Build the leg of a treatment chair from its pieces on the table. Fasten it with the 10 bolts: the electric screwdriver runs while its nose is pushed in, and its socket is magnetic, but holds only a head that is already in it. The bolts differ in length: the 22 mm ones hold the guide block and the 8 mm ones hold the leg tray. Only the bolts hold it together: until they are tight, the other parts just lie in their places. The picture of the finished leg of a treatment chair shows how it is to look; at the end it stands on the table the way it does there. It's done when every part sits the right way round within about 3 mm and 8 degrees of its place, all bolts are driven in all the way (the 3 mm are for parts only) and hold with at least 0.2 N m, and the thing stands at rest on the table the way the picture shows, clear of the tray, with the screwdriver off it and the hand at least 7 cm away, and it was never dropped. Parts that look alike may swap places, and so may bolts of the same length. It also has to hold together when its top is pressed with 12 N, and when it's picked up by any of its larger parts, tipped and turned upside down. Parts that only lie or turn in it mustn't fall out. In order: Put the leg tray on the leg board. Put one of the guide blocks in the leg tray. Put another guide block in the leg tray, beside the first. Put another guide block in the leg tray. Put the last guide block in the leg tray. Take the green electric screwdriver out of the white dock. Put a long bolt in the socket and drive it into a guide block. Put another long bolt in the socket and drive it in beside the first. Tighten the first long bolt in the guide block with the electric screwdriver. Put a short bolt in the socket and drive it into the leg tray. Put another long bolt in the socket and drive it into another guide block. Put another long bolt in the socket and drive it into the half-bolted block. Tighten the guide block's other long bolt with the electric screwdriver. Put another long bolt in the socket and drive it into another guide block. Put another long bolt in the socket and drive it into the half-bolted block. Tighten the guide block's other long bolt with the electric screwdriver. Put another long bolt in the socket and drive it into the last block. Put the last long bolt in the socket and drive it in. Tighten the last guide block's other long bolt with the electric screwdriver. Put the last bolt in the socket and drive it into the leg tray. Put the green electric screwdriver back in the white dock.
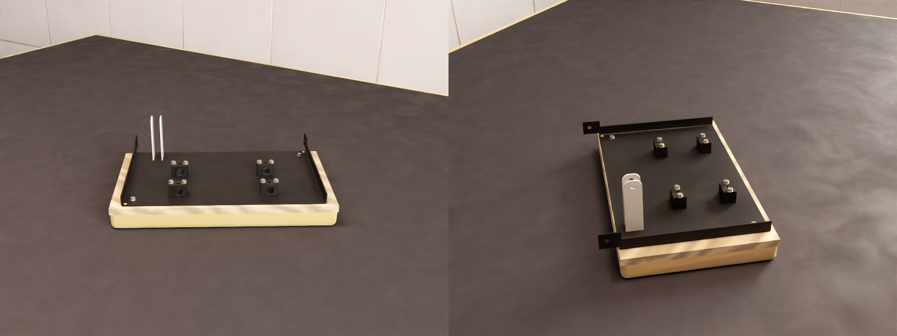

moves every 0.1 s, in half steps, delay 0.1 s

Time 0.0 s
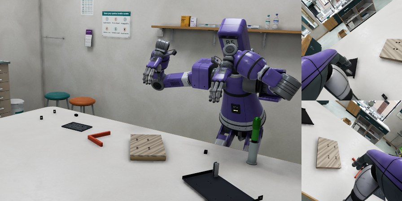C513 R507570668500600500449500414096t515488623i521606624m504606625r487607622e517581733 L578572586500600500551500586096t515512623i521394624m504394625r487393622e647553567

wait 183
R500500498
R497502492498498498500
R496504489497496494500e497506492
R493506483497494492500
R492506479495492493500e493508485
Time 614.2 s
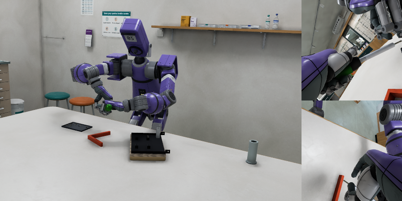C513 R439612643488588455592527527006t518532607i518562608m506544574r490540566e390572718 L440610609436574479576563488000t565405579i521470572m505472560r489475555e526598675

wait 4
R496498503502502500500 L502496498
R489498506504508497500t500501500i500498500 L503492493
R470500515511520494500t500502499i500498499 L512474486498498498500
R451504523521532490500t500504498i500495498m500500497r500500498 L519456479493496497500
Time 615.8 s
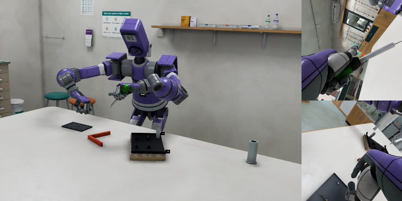C513 R408623659500600493596498471003t518534607i518561608m506544574r490540566e374580738 L464586594456571444587549494000t565405579i521470572m505472560r489475555e544589673

R476548514505512493500 L591474462473466474500
R487530506 L587478461473466472500
R496516501 L581486464475466470500
L577494463477466470500
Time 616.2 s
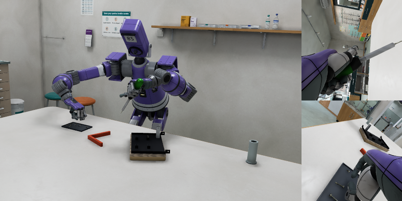C513 R402633662506600497592494460004t518533607i518561608m506544574r490540566e372584743 L485579583487561421595531508000t565405579i521470572m505472560r489475555e557583675

L569504464479466469500
L561512463482466467500
L554520460484466466500
L548528459486468466500
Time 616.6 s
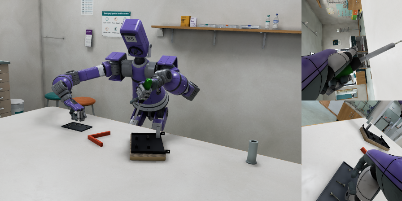C513 R402633662506600497592494461004t518533607i518561608m506544574r490540566e372584742 L500580575519547414595512528000t565405579i521470572m505472560r489475555e558583676

L540538461488470467500
L532546464491472469500
L522548472494478477500
L515544479497486484500
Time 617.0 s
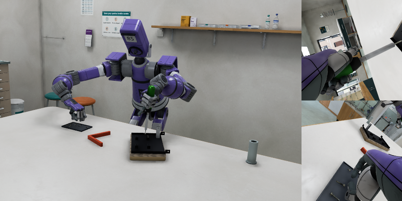C513 R402633662505600497592494461004t518533607i518561608m506544574r490540566e372584742 L509587567545532417588495546000t565405579i521470572m505472560r489475555e552586674

L510534488
L505522495
hold
L500502500
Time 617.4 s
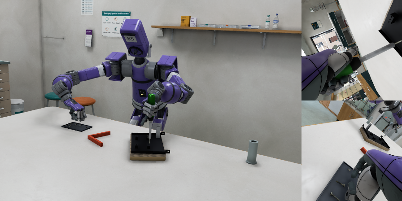C513 R402633662505600497592494461004t518533607i518561608m506544574r490540566e372584742 L512593565550529419586491550000t565405579i521470572m505472560r489475555e551588674

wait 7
L500500500
hold
hold
hold
hold
hold
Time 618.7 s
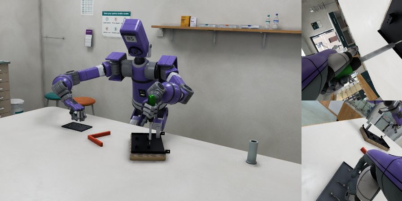C513 R402633662506600497592494461004t518533607i518561608m506544574r490540566e372584742 L511593565550529419586491550000t565405579i521470572m505472560r489475555e551588674

hold
hold
hold
hold
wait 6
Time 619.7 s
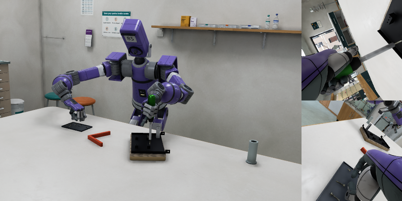C513 R402633662506600497592494461004t518533607i518561608m506544574r490540566e372584742 L511593565550529419586491550000t565405579i521470572m505472560r489475555e551588674

hold
hold
hold
hold
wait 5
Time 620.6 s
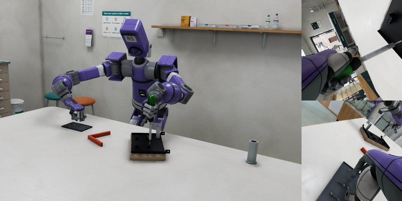C513 R402633662506600497592494461004t518533607i518561608m506544574r490540566e372584742 L511593565550529419586491550000t565405579i521470572m505472560r489475555e551588674

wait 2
L498500500502498502500
L498504498
L498506498504500501500
L500508498
L498508498504500501500
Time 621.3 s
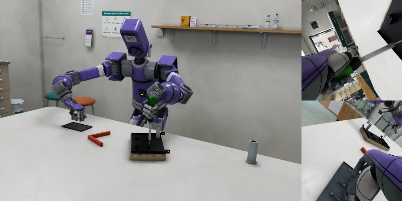C513 R402633662505600497592494461004t518533607i518561608m506544574r490540566e372584742 L511595564551531419586491550000t565405579i521470572m505472560r489475555e550588674

L498508500
L498508500
L500508500
L500498500
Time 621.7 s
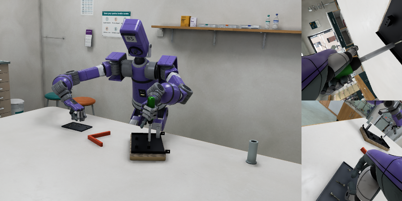C513 R402633662505600497592494461004t518533607i518561608m506544574r490540566e372584742 L511596564550532420586491550000t565405579i521470572m505472560r489475555e549588674

L498498500
hold
hold
L500498502
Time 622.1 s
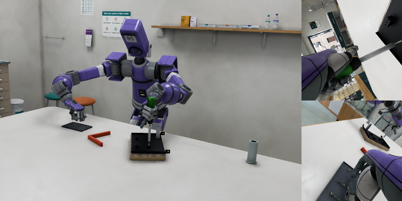C513 R402633662506600497592494461004t518533607i518561608m506544574r490540566e372584742 L511596564551532420586491550000t565405579i521470572m505472560r489475555e549588674

hold
hold
hold
hold
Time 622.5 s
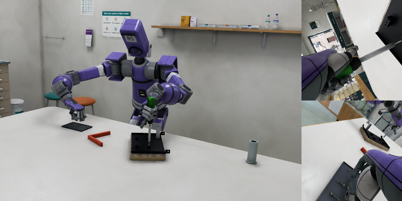C513 R402633662506600497592494461004t518533607i518561608m506544574r490540566e372584742 L511596564551532420586491550000t565405579i521470572m505472560r489475555e549588674

hold
hold
hold
hold
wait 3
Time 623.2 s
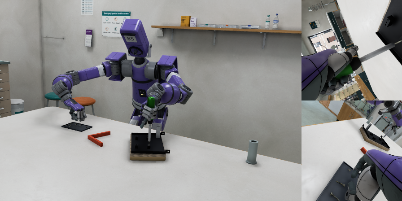C513 R402633662506600497592494461004t518533607i518561608m506544574r490540566e372584742 L511596564551532420586491550000t565405579i521470572m505472560r489475555e549588674

hold
hold
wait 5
L498500500
hold
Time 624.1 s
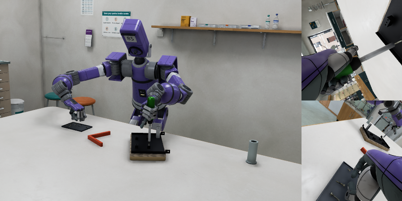C513 R402633662505600497592494461004t518533607i518561608m506544574r490540566e372584742 L511596564551532420586491550000t565405579i521470572m505472560r489475555e549588674

L498504500
L500506500
L500510500
L500510500
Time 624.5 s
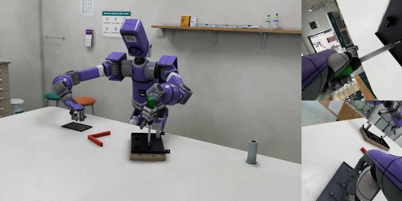C513 R402633662505600497592494461004t518533607i518561608m506544574r490540566e372584742 L511597564551532420586491550000t565405579i521470572m505472560r489475555e549589674

L500510500
L500508500
L500506500
L500506500
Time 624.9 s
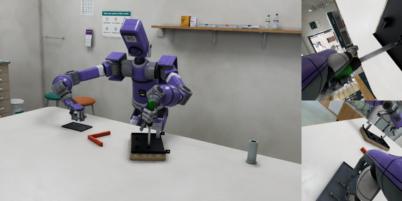C513 R402633662505600497592494461004t518533607i518561608m506544574r490540566e372584742 L511599564551532420586491550000t565405579i521470572m505472560r489475555e549590674

hold
hold
hold
hold
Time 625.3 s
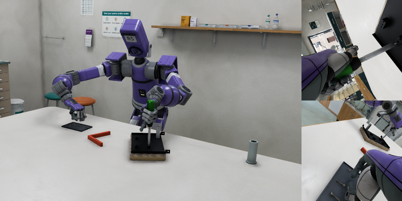C513 R402633662505600497592494461004t518533607i518561608m506544574r490540566e372584742 L511599564550532420586491550000t565405579i521470572m505472560r489475555e549590674

hold
hold
hold
hold
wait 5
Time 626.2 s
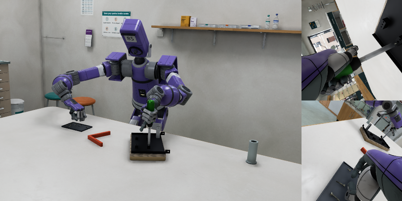C513 R402633662506600497592494461004t518533607i518561608m506544574r490540566e372584742 L511600564550532420586491550000t565405579i521470572m505472560r489475555e549590674

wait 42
L502502502
L504500501
hold
L504500499
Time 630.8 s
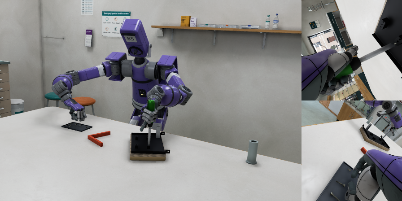C513 R402633662506600497592494461004t518533607i518561608m506544574r490540566e372584742 L511600564550532420586491550000t565405579i521470572m505472560r489475555e549590674

hold
hold
hold
hold
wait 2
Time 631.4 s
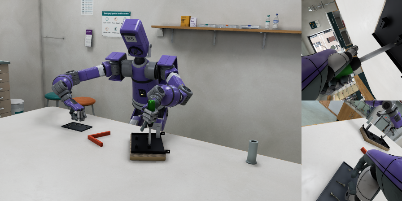C513 R402633662506600497592494461004t518533607i518561608m506544574r490540566e372584742 L511600564550532420586491550000t565405579i521470572m505472560r489475555e549590674

hold
hold
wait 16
L498500498
hold
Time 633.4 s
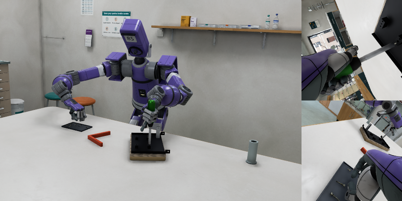C513 R402633662505600497592494461004t518533607i518561608m506544574r490540566e372584742 L511600564551532420586491550000t565405579i521470572m505472560r489475555e549590674

L500500498
L500500498
hold
L498498500
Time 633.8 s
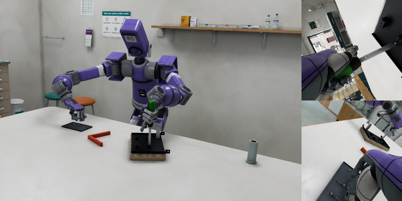C513 R402633662505600497592494461004t518533607i518561608m506544574r490540566e372584742 L511600564550532420586491550000t565405579i521470572m505472560r489475555e549590674

hold
L500498502
hold
hold
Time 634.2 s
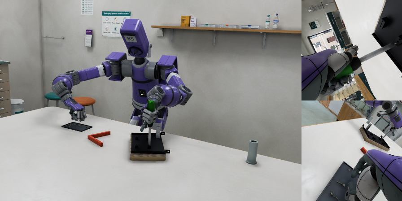C513 R402633662506600497592494461004t518533607i518561608m506544574r490540566e372584742 L511600564551532420586491550000t565405579i521470572m505472560r489475555e549590674

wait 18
L500502500
L500506500
L500510500
L502514500
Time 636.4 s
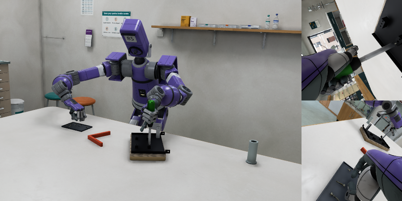C513 R402633662505600497592494461004t518533607i518561608m506544574r490540566e372584742 L511600564550532420586491550000t565405579i521470572m505472560r489475555e549590674

L502516500
hold
L500512500
hold
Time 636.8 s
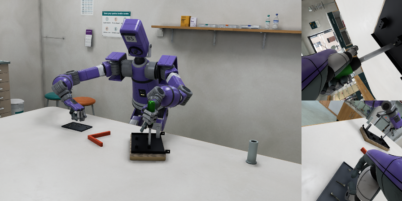C513 R402633662505600497592494461004t518533607i518561608m506544574r490540566e372584742 L511601564550532420586491550000t565405579i521470572m505472560r489475555e549590674

hold
hold
hold
hold
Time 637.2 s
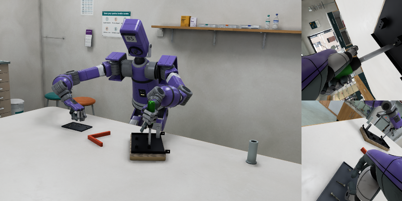C513 R402633662506600497592494461004t518533607i518561608m506544574r490540566e372584742 L511601564550533420586491550000t565405579i521470572m505472560r489475555e549590674

hold
hold
hold
hold
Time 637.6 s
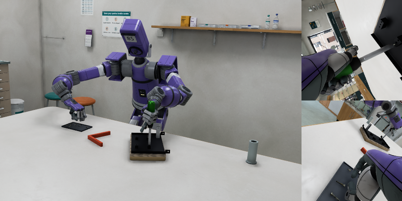C513 R402633662506600497592494461004t518533607i518561608m506544574r490540566e372584742 L511601564550533420586491550000t565405579i521470572m505472560r489475555e549590674

hold
hold
hold
hold
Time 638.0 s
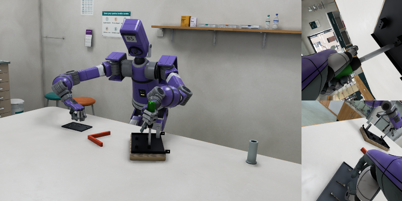C513 R402633662506600497592494461004t518533607i518561608m506544574r490540566e372584742 L511601564550532420586491550000t565405579i521470572m505472560r489475555e549590674

hold
hold
hold
hold
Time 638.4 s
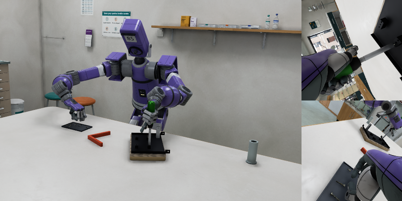C513 R402633662506600497592494461004t518533607i518561608m506544574r490540566e372584742 L511601564550532420586491550000t565405579i521470572m505472560r489475555e549590674

hold
hold
hold
hold
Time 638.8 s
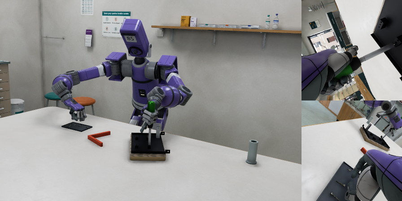C513 R402633662506600497592494461004t518533607i518561608m506544574r490540566e372584742 L511601564550532420586491550000t565405579i521470572m505472560r489475555e549590675

hold
hold
hold
hold
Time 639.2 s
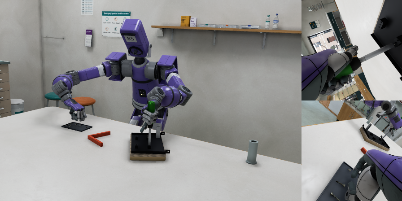C513 R402633662506600497592494461004t518533607i518561608m506544574r490540566e372584742 L511601564550532420586491550000t565405579i521470572m505472560r489475555e549590675

hold
hold
hold
hold
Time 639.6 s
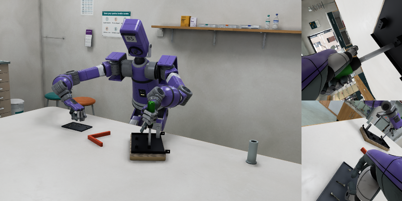C513 R402633662505600497592494461004t518533607i518561608m506544574r490540566e372584742 L511601564550532420586491550000t565405579i521470572m505472560r489475555e549590675

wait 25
R500502500
R503512504500498500500
R504522510500494500500
R504530511
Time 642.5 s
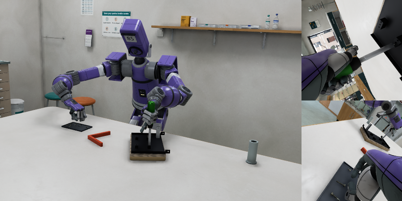C513 R402635663506600497592494462004t518533607i518561608m506544574r490540566e372585743 L511601564550532420586491550000t565405579i521470572m505472560r489475555e549590675

R504532511500496500500
R503530508
R501522504
R500516500
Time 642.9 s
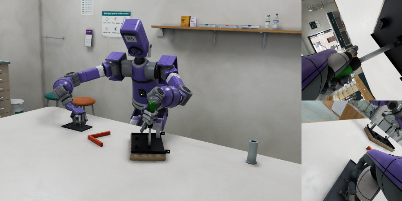C513 R403640665506600497593494464004t518533607i518561608m506544574r490540566e372588744 L511601564550532420586491550000t565405579i521470572m505472560r489475555e549590675

R500508498
R500506498
hold
hold
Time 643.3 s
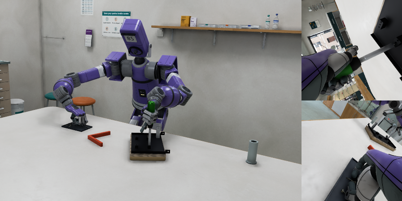C513 R403642665505600497593494464003t518534606i518561608m506544574r490540566e372588744 L511601564550532420586491550000t565405579i521470572m505472560r489475555e549590675

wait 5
Rt499499501
hold
Rt500500501i500499499
Rt500503499i500497498m500500499r500500499
Rt501505498i501495498m500500497r500500497
Rt501505498i501495498
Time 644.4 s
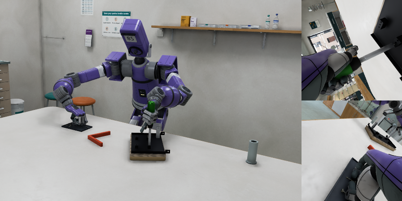C513 R402642665505600497593494464000t518536605i519558606m507544573r490540565e372588744 L511601564550532420586491550000t565405579i521470572m505472560r489475555e549590675

R500500500t501504499i501496499m500500497r500500497 L500500500500500500500
R500500500t500503499i500497499m500500497r500500497
Rm500500497r500500497
Rt500502500i500498500m500500497r500500497
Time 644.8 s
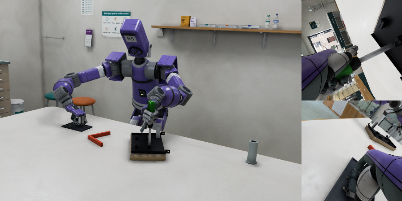C513 R402642665505600498593494464000t518540604i519554605m507544569r490540561e372588744 L511601564550532420586491550000t565405579i521470572m505472560r489475555e549590675

Rt500503500i500497500m500500497r500501497
Ri500498500m500500497r500501497
Rt500498501i500502501m500500497
Rm500500501r500500502
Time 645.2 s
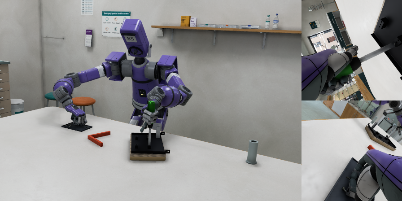C513 R402642665506600497593494464000t518540605i519554607m507544565r490541557e372588744 L511601564550532420586491550000t565405579i521470572m505472560r489475555e549590675

Rm500500504r500500504
Rt499496501i499503501m500500509r500499508
R500504500m500500506
Rt499496501m499500504
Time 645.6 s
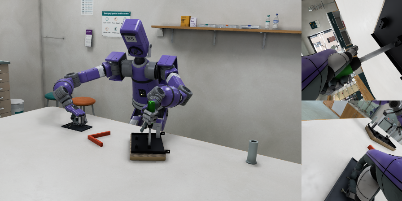C513 R402642665506600497593494464000t517537606i518557607m507543573r490540565e372588744 L511601564550532420586491550000t565405579i521470572m505472560r489475555e549590675

R500506500
Rt500502501i500497500r500500501
Rt500504501i500496500m500500501
R498508502i500495501
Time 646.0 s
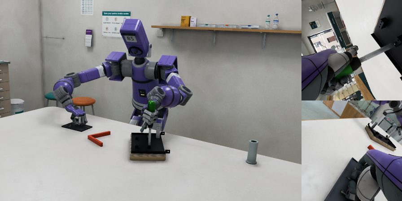C513 R403642664505600497593494464000t517538606i519556607m506543574r490540566e372588744 L511601564550532420586491550000t565405579i521470572m505472560r489475555e549590675

Rt500503500i500496500
Ri500497500
Rt501500499i500499499
Rt501502498i501497498m500500498r500500498
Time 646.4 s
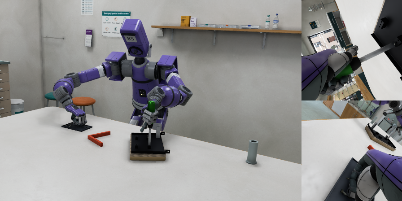C513 R403642665506600497593494464000t517540606i519553607m506543574r490540566e372588744 L511601564550532420586491550000t565405579i521470572m505472560r489475555e549590675

Rm500500497r500500497
Rm500500497r500500497
Rt500501500m500500497r500500497
Rm500500497r500500497
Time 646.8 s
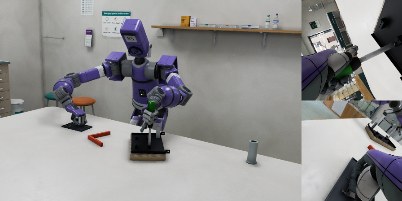C513 R403642665506600497593494464000t518540605i520553607m506543570r490540563e372588744 L511601564550532420586491550000t565405579i521470572m505472560r489475555e549590675

Rr500501498
Rm500501498r500501498
hold
hold
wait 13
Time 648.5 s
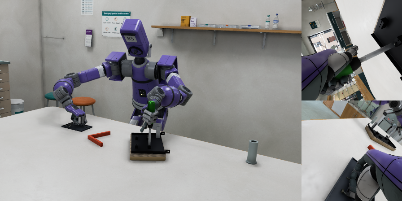C513 R403642665506600497593494464000t518540605i520553607m506544568r490541560e372588744 L511601564550532420586491550000t565405579i521470572m505472560r489475555e549590675

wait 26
Rt501501500
hold
hold
hold
hold
hold
Rm500500499
R498504500t500501500r500501499
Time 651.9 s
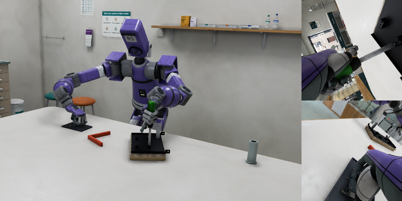C513 R403642665506600497593494464000t518540605i520553606m506544567r490541560e372588744 L511601564550532420586491550000t565405579i521470572m505472560r489475555e549590675

R498500500m500500498
R498496500i500498500
R498490500
R500486500t500501500m500500501
